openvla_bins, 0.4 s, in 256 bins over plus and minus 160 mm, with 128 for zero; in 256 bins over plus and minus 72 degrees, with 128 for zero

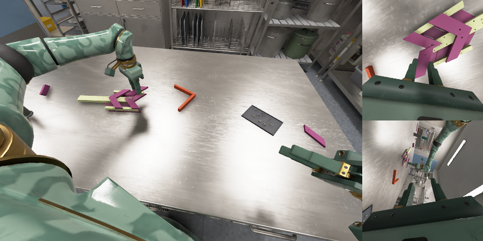R 238 67 299, -86 -40 32, -26 -20 -95, 42. L -203 -142 630, 0 62 79, -70 -56 44, 27. Base. Head 31 52. Camera 485, 0 -62 -79

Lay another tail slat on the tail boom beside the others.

128 128 128 128 128 128 98 113 127 149 128 126 125 0 128 128 128 128 128
